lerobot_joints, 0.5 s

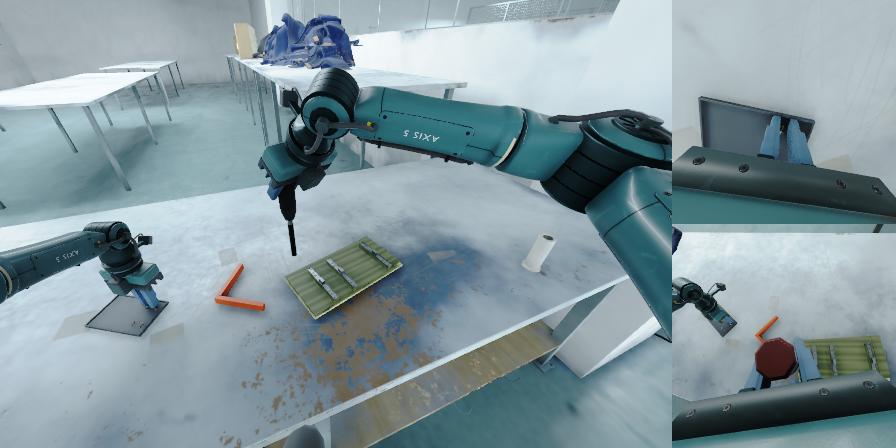R joints 103 20 -86 92 -101 65 37, 549 47 1089, 50 40 -77, 63 -78 0, 30. L joints 79 40 -104 43 -80 70 -13, 579 419 775, 0 0 -100, -27 -96 0, 12. Torso joints 360. Base. Camera 117 -9 1306, 82 -8 -57, -10 -99 0
{"right_j1.pos": 102.7, "right_j2.pos": 19.8, "right_j3.pos": -85.8, "right_j4.pos": 91.6, "right_j5.pos": -100.9, "right_j6.pos": 65.5, "right_j7.pos": 37.5, "right_grip.pos": 27, "left_j1.pos": 79.4, "left_j2.pos": 39.9, "left_j3.pos": -104.4, "left_j4.pos": 43.4, "left_j5.pos": -80.3, "left_j6.pos": 69.8, "left_j7.pos": -12.8, "left_grip.pos": 11, "t1.pos": 360.4, "forward.pos": 0.0, "left.pos": 0.0, "turn_left.pos": 0.0}

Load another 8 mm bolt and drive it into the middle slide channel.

{"right_j1.pos": 102.7, "right_j2.pos": 19.8, "right_j3.pos": -85.7, "right_j4.pos": 91.7, "right_j5.pos": -100.8, "right_j6.pos": 65.5, "right_j7.pos": 37.5, "right_grip.pos": 1, "left_j1.pos": 80.3, "left_j2.pos": 40.7, "left_j3.pos": -104.5, "left_j4.pos": 45.1, "left_j5.pos": -80.7, "left_j6.pos": 70.2, "left_j7.pos": -11.8, "left_grip.pos": 11, "t1.pos": 360.4, "forward.pos": 0.0, "left.pos": 0.1, "turn_left.pos": 0.0}
